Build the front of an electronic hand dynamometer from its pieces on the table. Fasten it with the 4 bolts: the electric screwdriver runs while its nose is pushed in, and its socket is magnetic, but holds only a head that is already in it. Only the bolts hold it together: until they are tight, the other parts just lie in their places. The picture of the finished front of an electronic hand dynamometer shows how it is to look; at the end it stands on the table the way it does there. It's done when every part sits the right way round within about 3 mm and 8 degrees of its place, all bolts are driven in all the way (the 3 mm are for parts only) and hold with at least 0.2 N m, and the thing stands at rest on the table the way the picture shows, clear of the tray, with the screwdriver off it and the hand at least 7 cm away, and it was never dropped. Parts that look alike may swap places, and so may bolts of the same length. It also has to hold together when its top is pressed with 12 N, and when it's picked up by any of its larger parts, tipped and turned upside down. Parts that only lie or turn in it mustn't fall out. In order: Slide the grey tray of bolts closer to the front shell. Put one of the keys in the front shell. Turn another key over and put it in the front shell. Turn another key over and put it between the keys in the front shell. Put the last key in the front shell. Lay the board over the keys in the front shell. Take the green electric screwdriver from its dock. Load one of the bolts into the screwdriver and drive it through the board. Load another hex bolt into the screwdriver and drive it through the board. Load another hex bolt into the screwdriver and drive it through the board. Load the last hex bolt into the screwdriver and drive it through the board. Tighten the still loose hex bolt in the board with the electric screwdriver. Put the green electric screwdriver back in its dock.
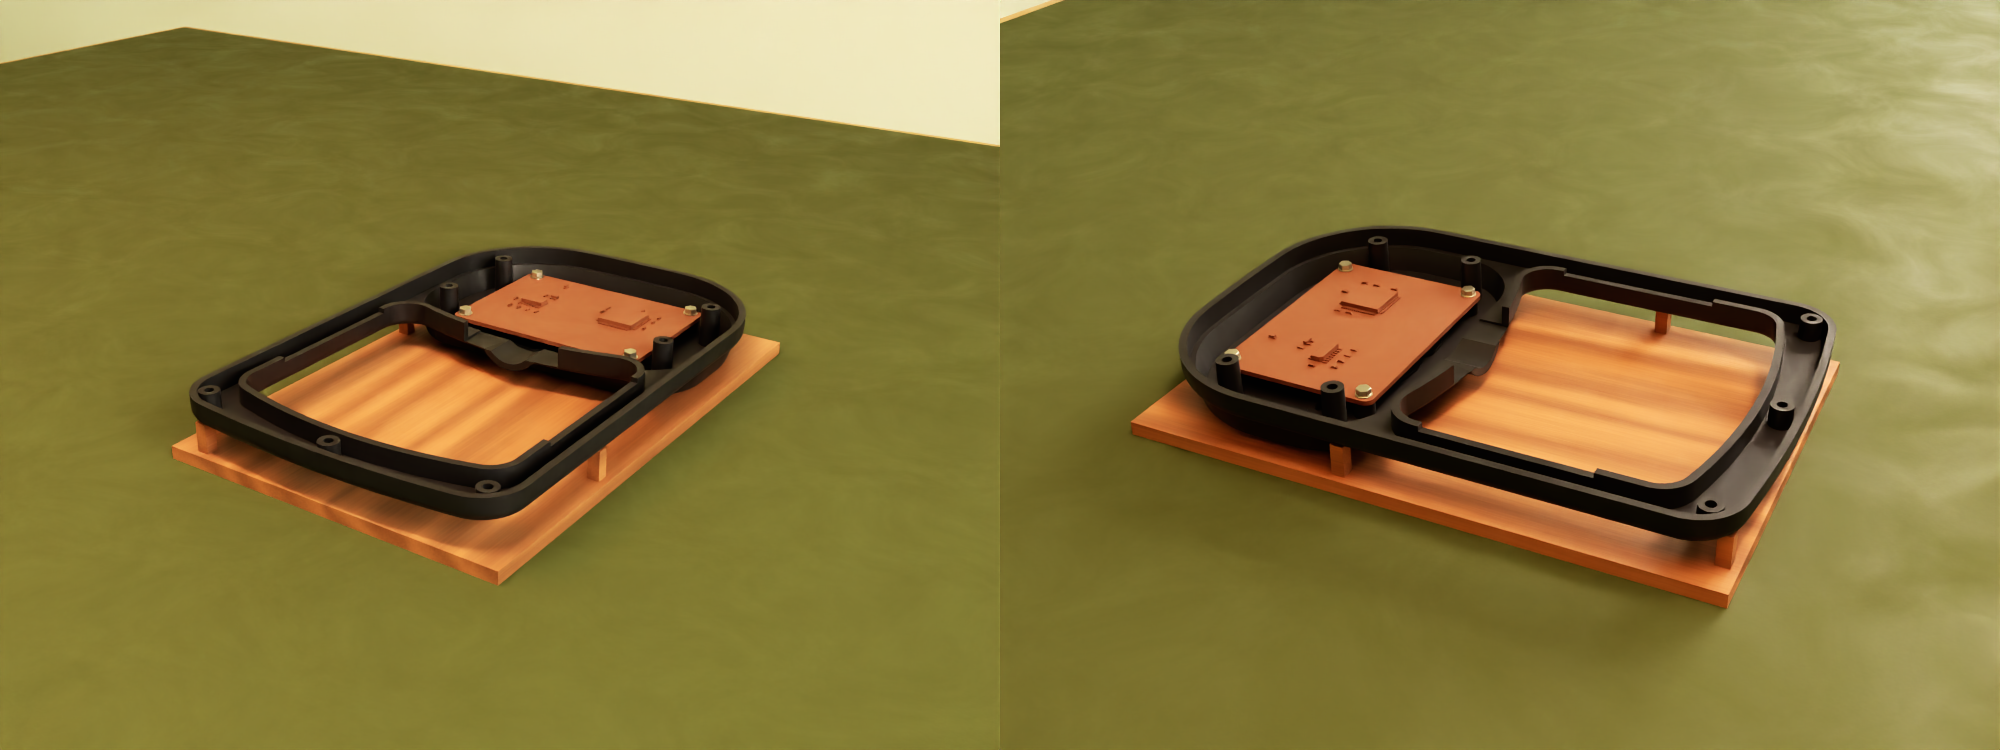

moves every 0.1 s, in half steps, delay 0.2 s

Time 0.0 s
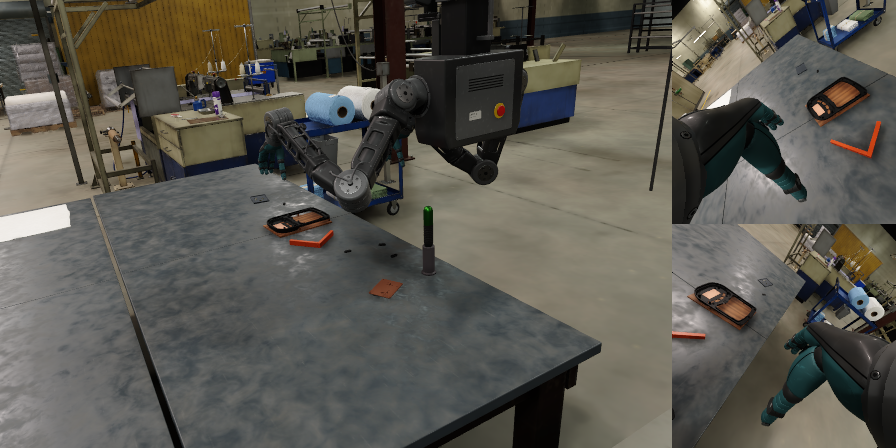C521 R549626721500600500447500585096t515488623i521606624m504606625r487607622e630637709 L443616669500600500553500415096t515512623i521394624m504394625r487393622e507612590

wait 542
Rt501500500
Rt521513503i500494501m500498499r500499500
Rt550544495i501480497m500491496r500496499
Rt556574476i502478487m501485492r500482494
Rt528589457i502481480m501483488r499479490
Rt502564464i501494487r499480486
Rt489533480i500503495m500494494
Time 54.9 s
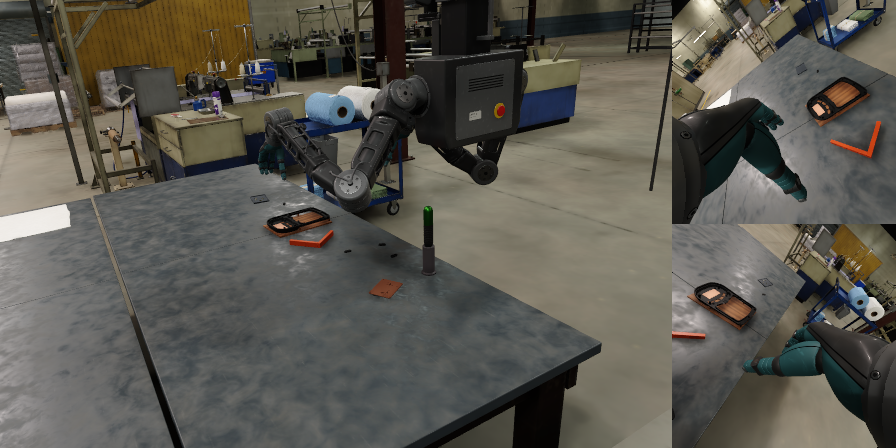C521 R549626721500600500447500585028t574544611i522582616m505593619r488593618e630637709 L443616669500600500553500415096t515512623i521394624m504394625r487393622e507612590

Rt491513492i500503497m500498498
Rt495505497
Rt497503498
hold
hold
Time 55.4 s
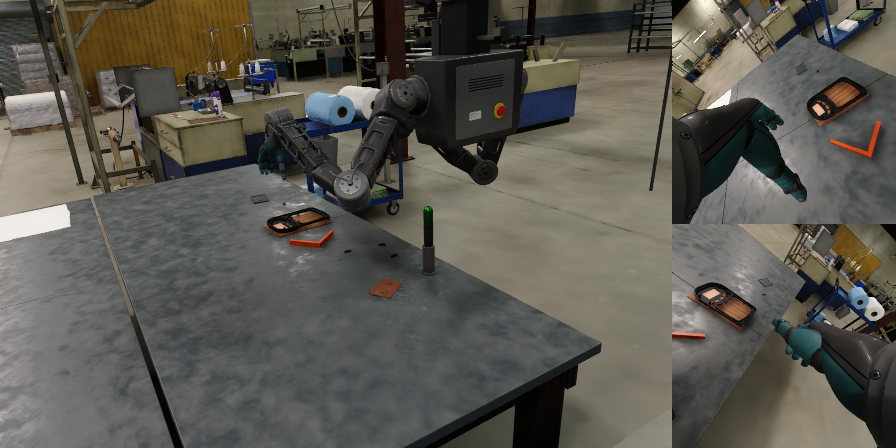C521 R549626721500600500447500585000t565596580i523580605m505584611r487578606e630637709 L443616669500600500553500415096t515512623i521394624m504394625r487393622e507612590

hold
B500500501
B500502505
B500505512
B500508521
B501512529
B502515536
B502518544
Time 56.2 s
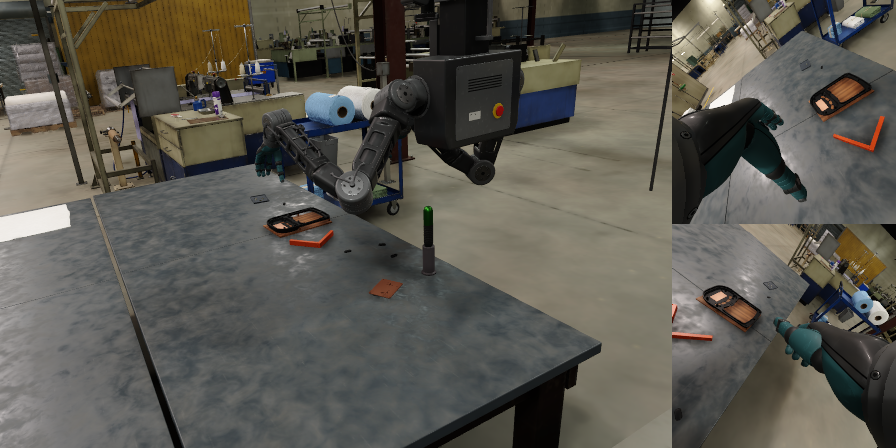C521 R544626718500600500444500583000t565596580i523580605m505584611r487578606e627637709 L441616661500600500556500417096t515512623i521394624m504394625r487393622e508612586

B502521551
B504525557
B506528563
B507530568
B509532573
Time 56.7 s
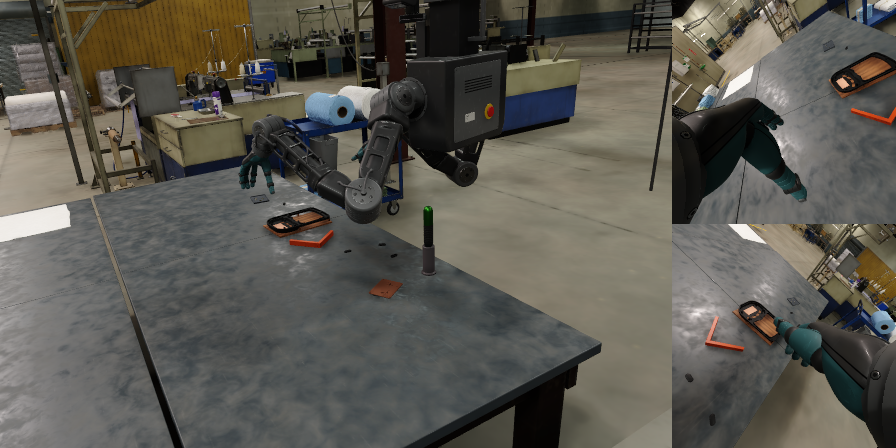C521 R526627702500600500430500571000t565596580i523580605m505584611r487578606e610637708 L434616627500600500570500429096t515512623i521394624m504394625r487393622e513613567

B512534577
B515535581
B518536584
B520536585
B522536586
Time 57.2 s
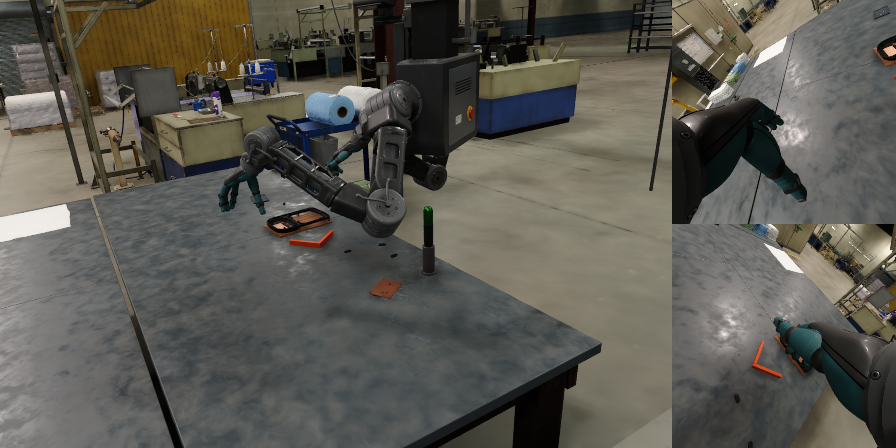C521 R499626673500600500413500550000t565596580i523580605m505584611r487578606e580637702 L432616576500600500587501451096t515512623i521394624m504394625r487393622e524613541

B525534587
B527532587
B528530585
B529527583
B530523580
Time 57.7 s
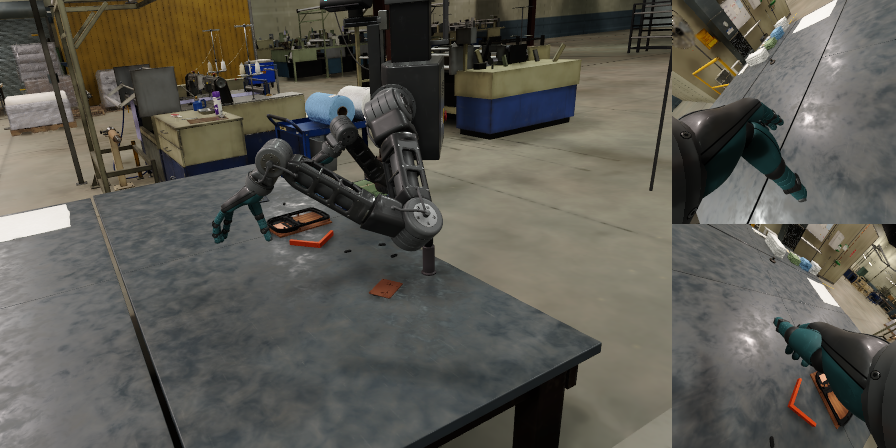C521 R476626638500600500402500520000t565596580i523580605m505584611r487578606e544637690 L442616525499600501598501480096t515512623i521394624m504394625r487393622e541613519

B529520577
B527518572
B526515568
B525512562
B522509557
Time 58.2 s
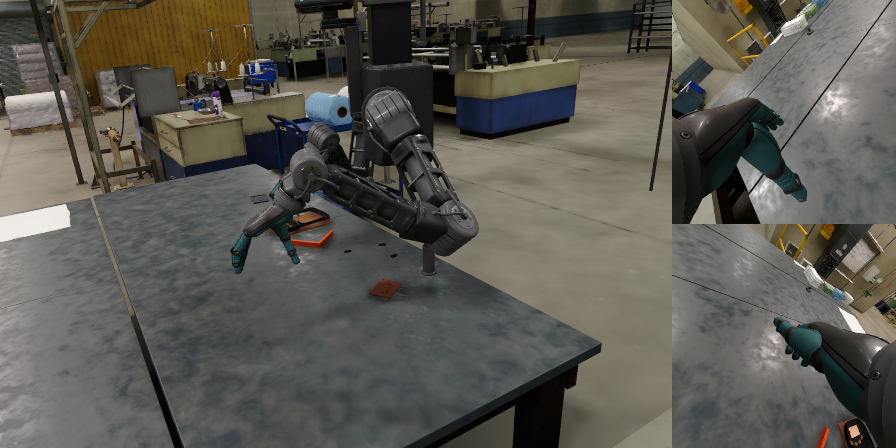C521 R462626606500600500400500492000t565596580i523580605m505584611r487578606e513637674 L461616488499600500600500508096t515512623i521394624m504394625r487393622e559613510

B519507550
B516506543
B513504535
B511502528
B508502520
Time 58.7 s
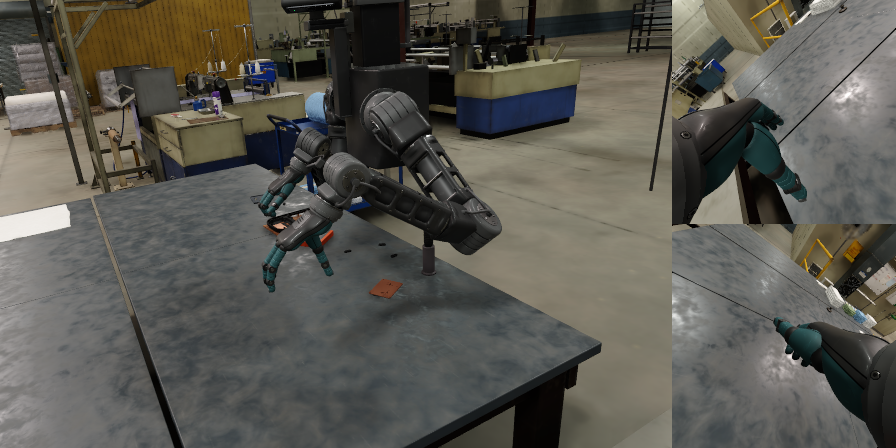C521 R458627588500600500403500475000t565596580i523580605m505584611r487578606e494637662 L477616472500600500597500525096t515512623i521394624m504394625r487393622e571613510

B504502512
hold
hold
hold
hold
